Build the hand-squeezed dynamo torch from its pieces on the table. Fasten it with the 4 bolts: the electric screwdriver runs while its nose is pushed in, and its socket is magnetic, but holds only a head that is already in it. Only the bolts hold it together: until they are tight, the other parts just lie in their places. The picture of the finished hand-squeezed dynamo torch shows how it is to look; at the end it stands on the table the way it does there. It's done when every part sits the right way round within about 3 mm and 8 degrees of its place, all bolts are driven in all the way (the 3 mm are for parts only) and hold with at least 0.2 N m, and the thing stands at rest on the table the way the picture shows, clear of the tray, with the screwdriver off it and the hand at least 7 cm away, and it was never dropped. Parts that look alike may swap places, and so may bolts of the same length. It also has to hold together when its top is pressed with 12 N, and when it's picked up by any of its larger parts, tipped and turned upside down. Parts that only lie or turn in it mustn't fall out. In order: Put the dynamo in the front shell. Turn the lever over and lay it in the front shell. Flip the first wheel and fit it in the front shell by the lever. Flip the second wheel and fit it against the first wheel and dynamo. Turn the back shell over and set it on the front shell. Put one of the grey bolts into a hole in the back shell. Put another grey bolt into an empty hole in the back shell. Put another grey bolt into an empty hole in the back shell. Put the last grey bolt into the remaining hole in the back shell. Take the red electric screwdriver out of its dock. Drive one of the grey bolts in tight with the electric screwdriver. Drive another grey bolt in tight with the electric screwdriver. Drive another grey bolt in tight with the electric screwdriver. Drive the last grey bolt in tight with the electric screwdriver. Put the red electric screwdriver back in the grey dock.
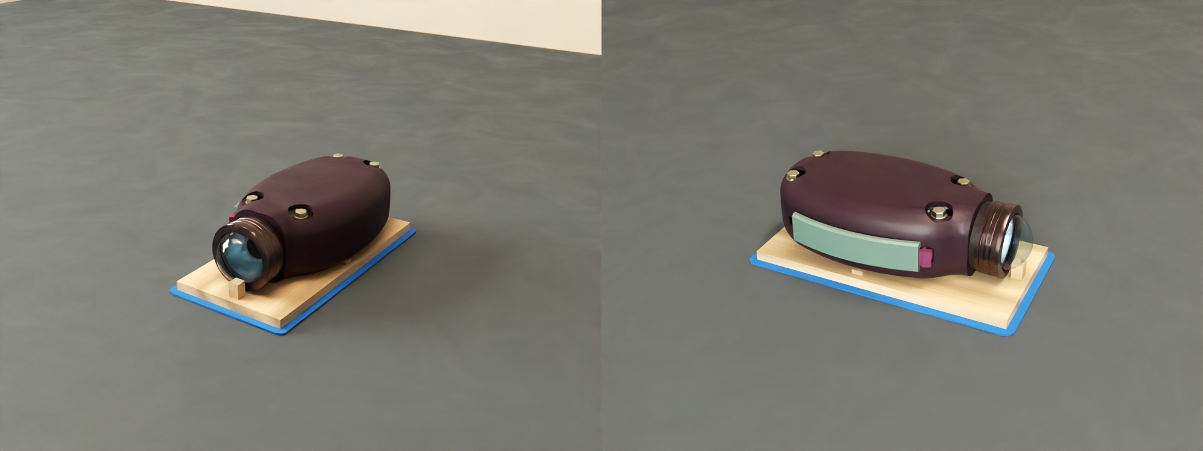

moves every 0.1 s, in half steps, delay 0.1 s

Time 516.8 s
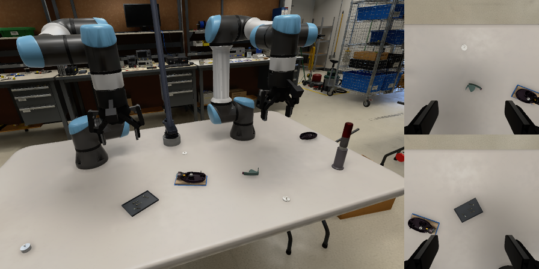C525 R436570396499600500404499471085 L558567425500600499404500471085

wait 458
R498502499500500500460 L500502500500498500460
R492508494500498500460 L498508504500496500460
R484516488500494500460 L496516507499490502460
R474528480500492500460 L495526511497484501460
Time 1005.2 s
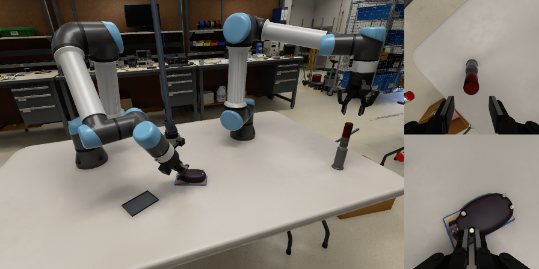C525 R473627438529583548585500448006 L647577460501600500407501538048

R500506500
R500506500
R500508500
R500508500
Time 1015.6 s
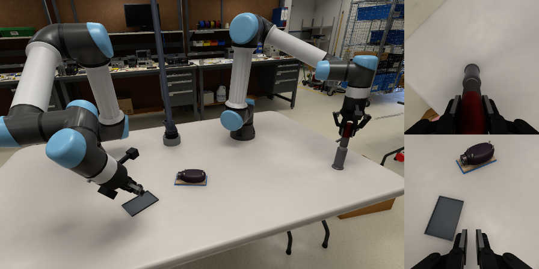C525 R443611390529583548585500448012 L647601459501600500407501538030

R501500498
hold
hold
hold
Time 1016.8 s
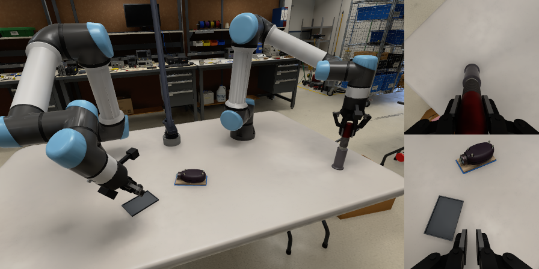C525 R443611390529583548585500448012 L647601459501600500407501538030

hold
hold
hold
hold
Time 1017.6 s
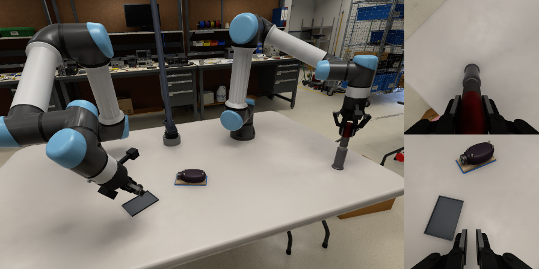C525 R443611390529583548585500448012 L647600459501600500407501538030

L500462500
L500446500
L502432501
L502424501
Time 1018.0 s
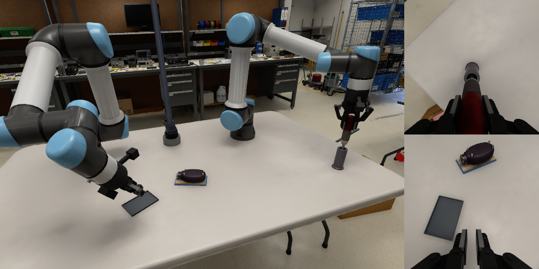C525 R443611390529583548585500448012 L647591459501600500407501538030

L502416501
L499416502
L490422502
L477436497
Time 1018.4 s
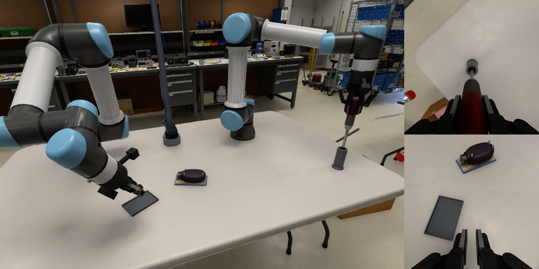C525 R443611390529583548585500448012 L646572460501600499407501538030

L456452494
L437472491
L420486490
L409500490
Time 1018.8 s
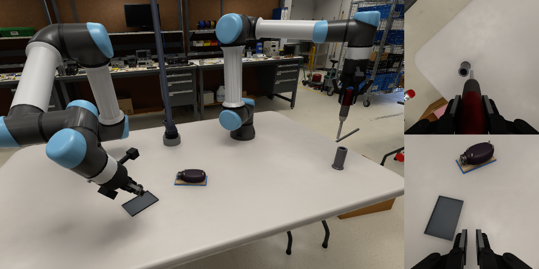C525 R443611390529583548585500448012 L633565458501600500407501538030

L402506490
L401508489
L398506490
L397504491
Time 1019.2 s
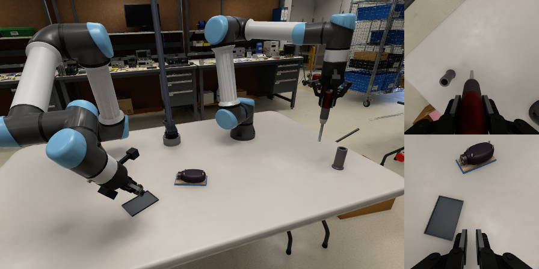C525 R443611390529583548585500448012 L615567456501600500407501538030

L398502490
L398504490
L401508489
L402506490
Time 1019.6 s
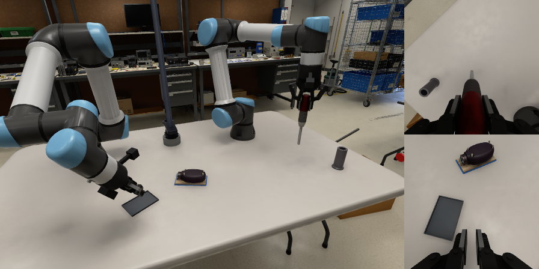C525 R443611390529583548585500448012 L590569454501600500407501538030

L402506490
L402504490
L403506488499500502500
L402506490
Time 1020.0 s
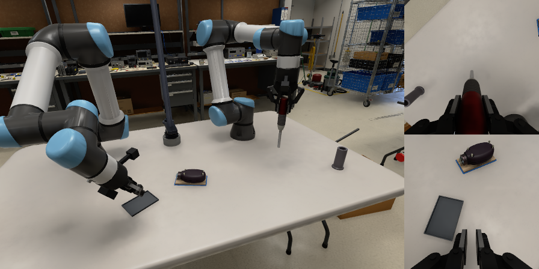C525 R443611390529583548585500448012 L568570451501600499407501538030

L402506491
L400506490
L399506488
L400508486
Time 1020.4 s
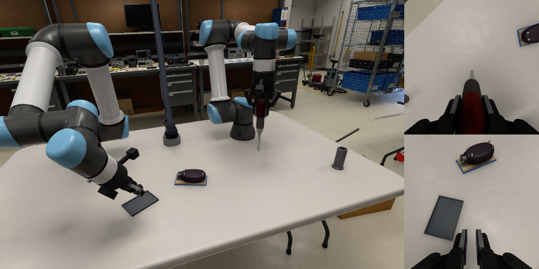C525 R443611390529583548585500448012 L547572449501600499407501538030

L402508485
L400508486
L399506488
L401506489
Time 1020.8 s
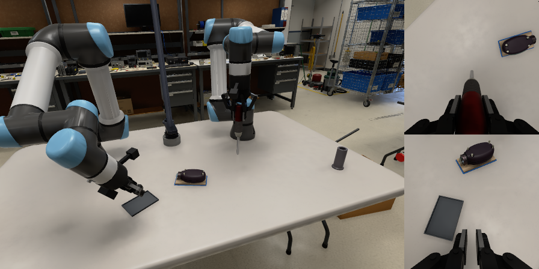C525 R443611390529583548585500448012 L525574447501600499407501538030

L402506490
L402508490499500502500
L401508489
L402508487
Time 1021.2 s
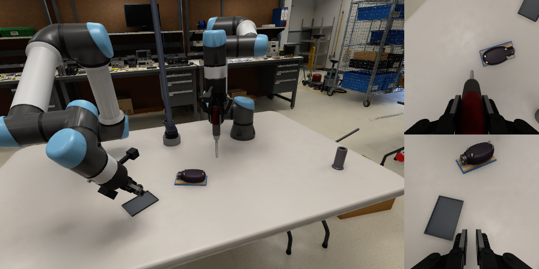C525 R443611390529583548585500448012 L506575445501600499407502537030

L404506486
L406508487
L412512488
L427518490
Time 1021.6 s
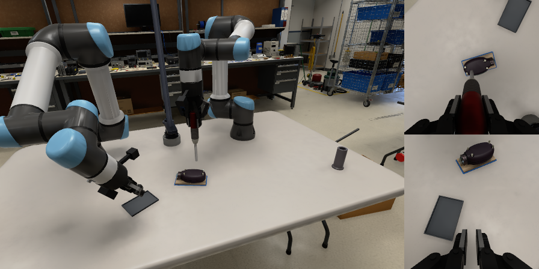C525 R443611390529583548585500448012 L486577442501600499407501538030

L445522490
L467524495
L484522496
L495514497
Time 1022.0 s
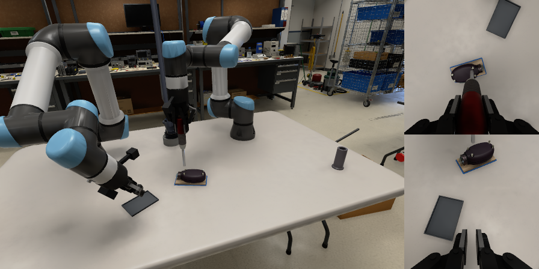C525 R443611390529583548585500448012 L475583441500600499407501538030

L501508498
hold
hold
hold
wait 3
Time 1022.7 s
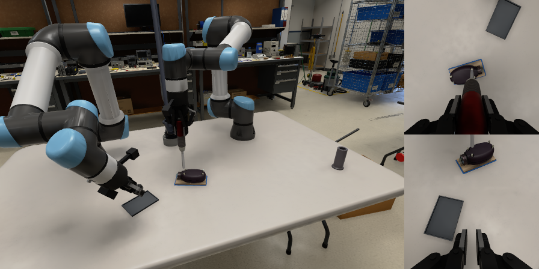C525 R443611390529583548585500448012 L475584441500600499407501538030

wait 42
L500510500
L499528502
L499530502
L499516502
L500506500
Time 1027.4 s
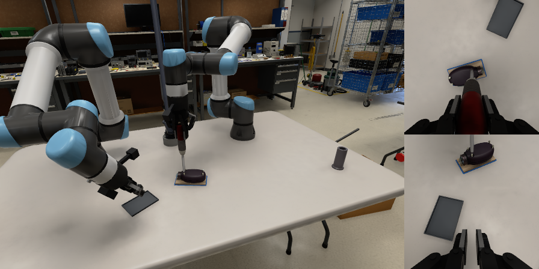C525 R443611390529583548585500448012 L475589441500600499407501538030

L500504500
L500506500
L500504500
L500504500
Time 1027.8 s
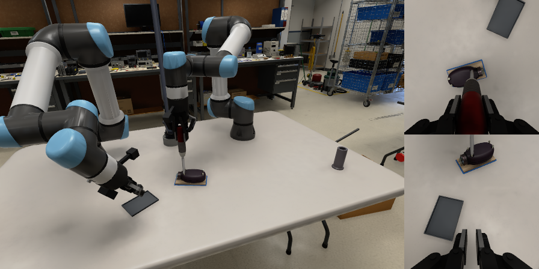C525 R443611390529583548585500448012 L475591441500600499407501538030

L500506500
L500508500
L500506500
L500510500
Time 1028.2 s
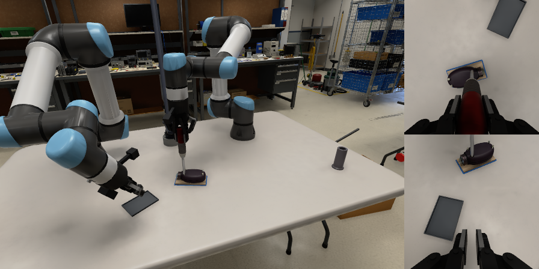C525 R443611390529583548585500448012 L475591441500600499407501538030

L500512500
hold
hold
hold
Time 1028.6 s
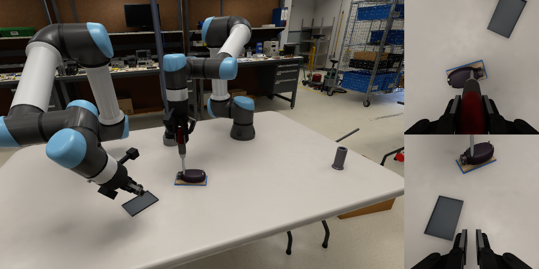C525 R443611390529583548585500448012 L475592441500600499407501538030

hold
hold
hold
hold
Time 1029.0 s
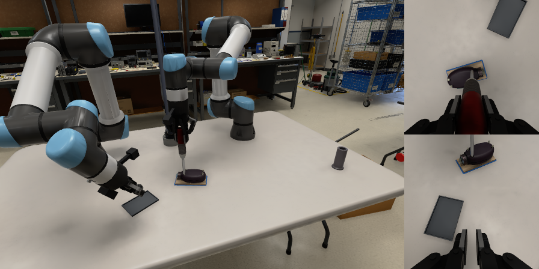C525 R443611390529583548585500448012 L475592441500600499407501538030

L501508503
hold
L500508500
L500508500
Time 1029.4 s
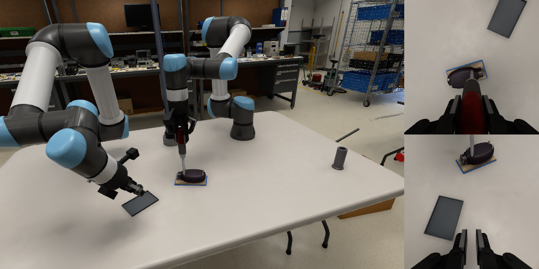C525 R443611390529583548585500448012 L475592441500600499407501538030

hold
hold
L500510500
hold
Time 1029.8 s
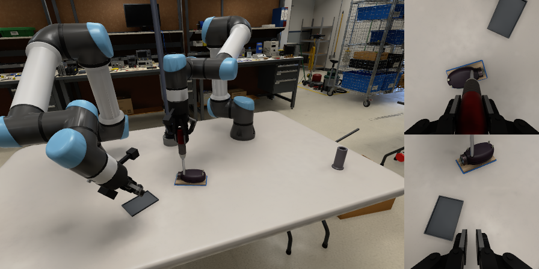C525 R443611390529583548585500448012 L475592441500600499407501538030

hold
hold
hold
L501510503
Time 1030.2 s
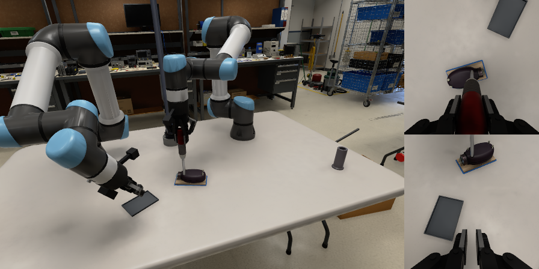C525 R443611390529583548585500448012 L475592441500600499407501538030

hold
hold
L500508500
hold
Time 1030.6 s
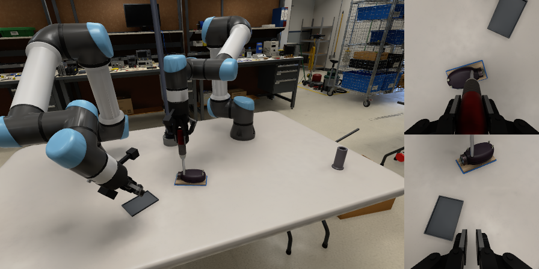C525 R443611390529583548585500448012 L475593441500600499407501538030

L500510500
hold
hold
hold
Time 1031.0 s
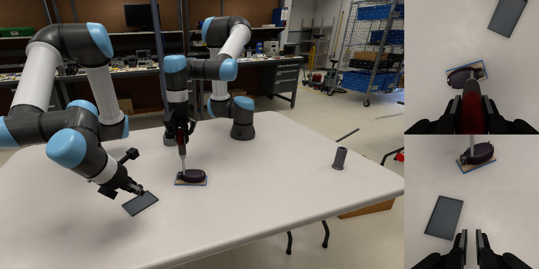C525 R443611390529583548585500448012 L475593441500600499407501538030

hold
L500510500
hold
hold
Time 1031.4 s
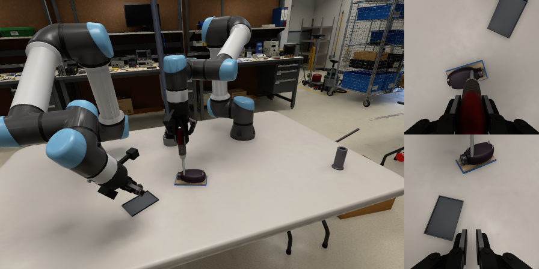C525 R443611390529583548585500448012 L475593441500600499407501538030

L501510503
hold
L500510500
L500510500
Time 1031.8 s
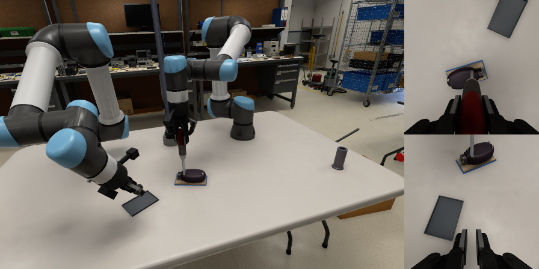C525 R443611390529583548585500448012 L475593441500600499407501538030

hold
hold
L500510500
hold
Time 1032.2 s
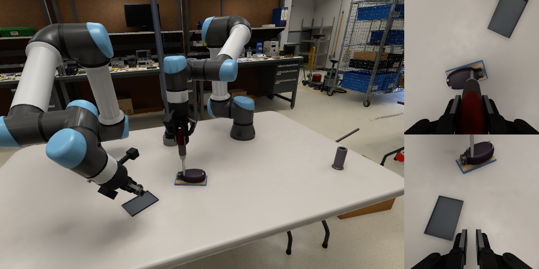C525 R443611390529583548585500448012 L475594441500600499407501538030

hold
L501512503
hold
hold
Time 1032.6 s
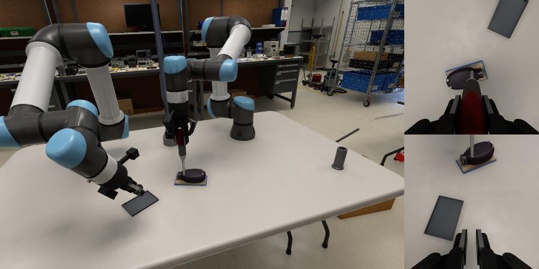C525 R443611390529583548585500448012 L475594441500600499407501537030

L500512500
hold
hold
hold
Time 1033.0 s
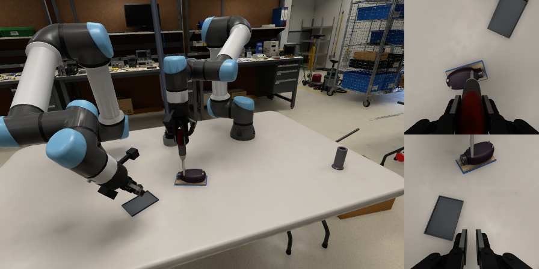C525 R443611390529583548585500448012 L475594441500600499407501537030

L502510501
L502504501
L502500501
L499498502500498500500
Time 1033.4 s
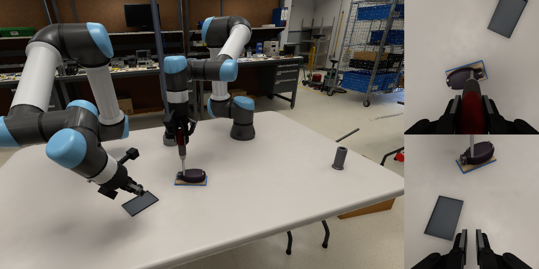C525 R443611390529583548585500448012 L475593441500600499407500538030

L500498500500496500500
L500500500500496500500
L500498500500494500500
hold
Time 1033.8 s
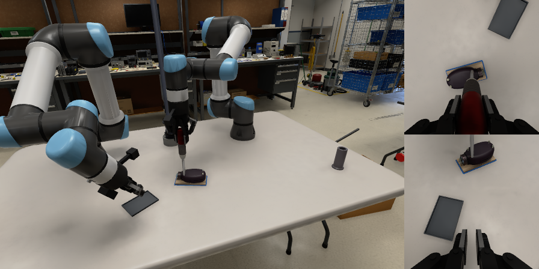C525 R443611390529583548585500448012 L475593441500600499406501535030

L500496500500496500500
L500494500
L500492500
L500490500
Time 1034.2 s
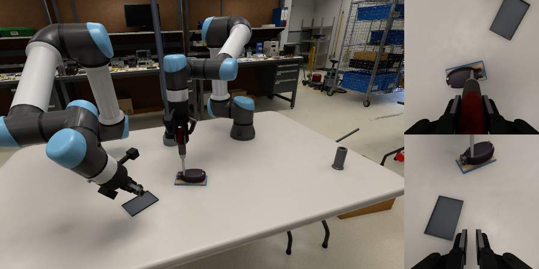C525 R443611390529583548585500448012 L475592441500600499405501533030

hold
hold
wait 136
L500494500
L500488500
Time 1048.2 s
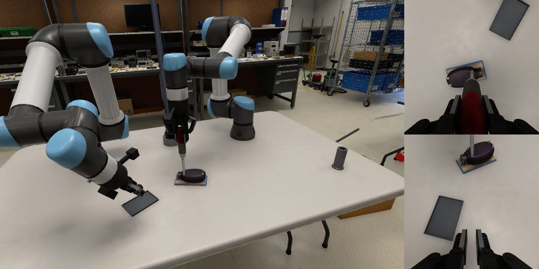C525 R443611390529583548585500448012 L475591441500600499405501533030

L506482501
L514480503
L530482508500502500500
L546488511500504500500
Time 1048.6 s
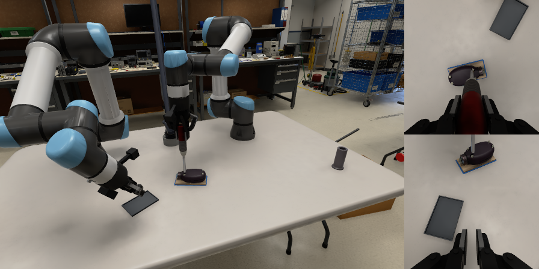C525 R443611390529583548585500448012 L477588442500600499406500533030

L555494514500506500500
L561498517
L555500516501504498500
L547502512
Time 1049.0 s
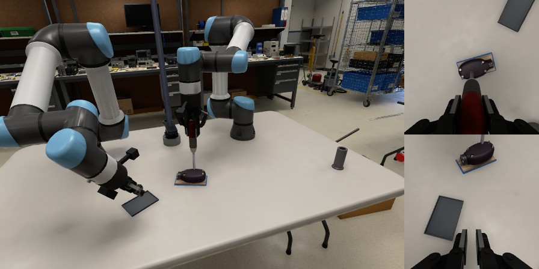C525 R443611390529583548585500448012 L487587445500600498407500536030

L532504507501502498500
L513504504
L504502502
hold
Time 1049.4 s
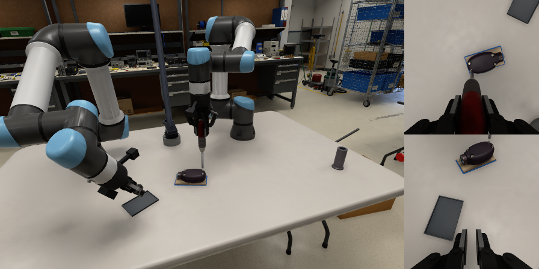C525 R443611390529583548585500448012 L495588447500600499407501537030

hold
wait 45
L501500498
hold
L501502498
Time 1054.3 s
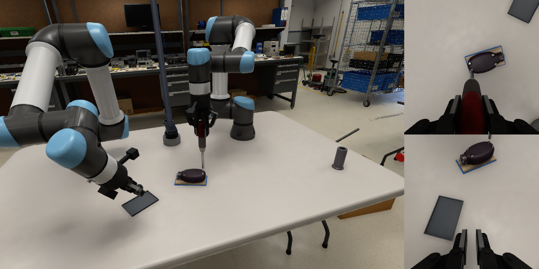C525 R443611390529583548585500448012 L495589446500600499407501537030

L500504500
L500506500
L500506500
L500506500
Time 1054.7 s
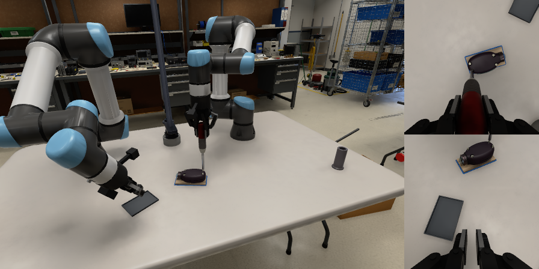C525 R443611390529583548585500448012 L495590446500600499407501537030

L500504500
L500504500
L500506500
L500510500
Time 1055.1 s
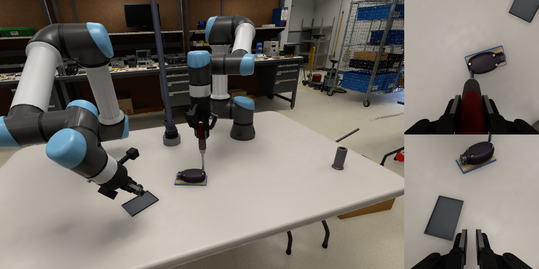C525 R443611390529583548585500448012 L495591446500600499407501537030

L500512500
L500512500
L500512500
L500512500
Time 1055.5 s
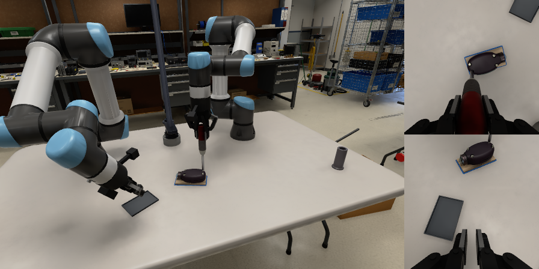C525 R443611390529583548585500448012 L495592446500600499407500537030

hold
hold
hold
hold
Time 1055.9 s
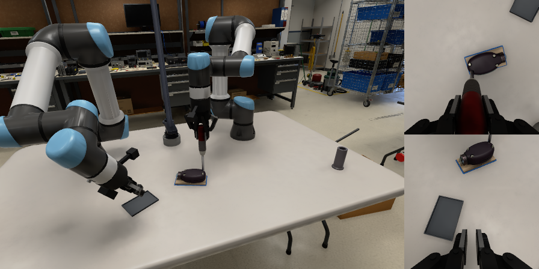C525 R443611390529583548585500448012 L495592446500600499407501537030

hold
hold
hold
hold
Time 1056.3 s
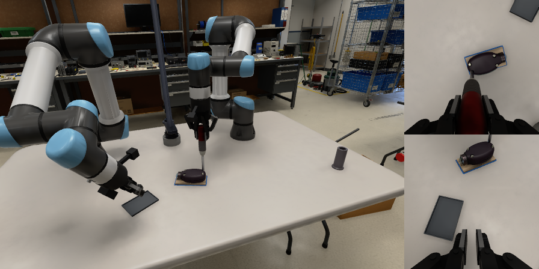C525 R443611390529583548585500448012 L495592446500600499407501537030

hold
L500508500
hold
hold
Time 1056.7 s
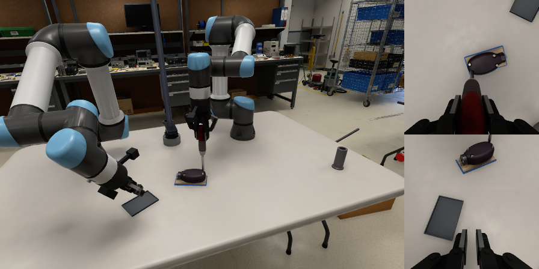C525 R443611390529583548585500448012 L495592446500600499407501537030

L502508501
hold
hold
L500508500
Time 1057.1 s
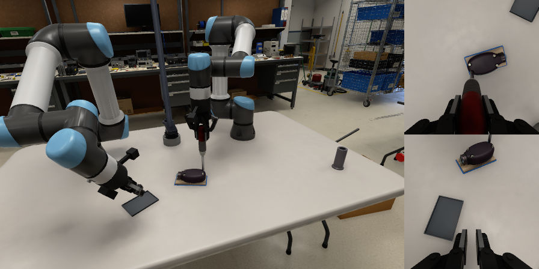C525 R443611390529583548585500448012 L495592446500600499407500537030

hold
hold
L502508501
hold
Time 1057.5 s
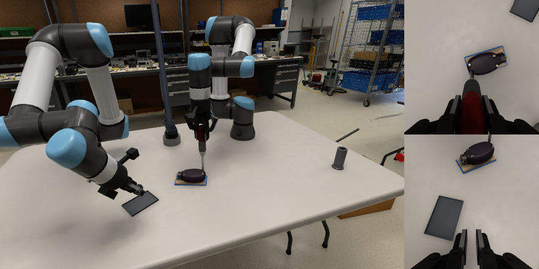C525 R443611390529583548585500448012 L495593446500600499407500537030

L502510501498502499500
hold
hold
hold
